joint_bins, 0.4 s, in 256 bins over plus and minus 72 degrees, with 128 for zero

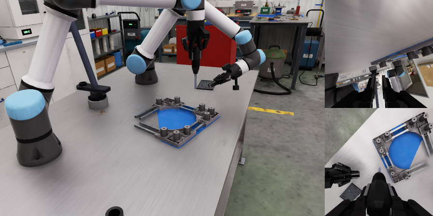R joints 44 28 68 97 89 87, 465 162 1020, 1 2 -100, -68 -73 -2, 34. L joints -13 37 89 62 65 -3, 526 283 842, -69 -60 -41, 54 -80 25, 14. Camera 791 -895 1283, -39 81 -43, 91 41 -4

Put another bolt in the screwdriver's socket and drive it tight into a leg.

119 119 143 134 128 100 73 125 112 146 153 136 95 41
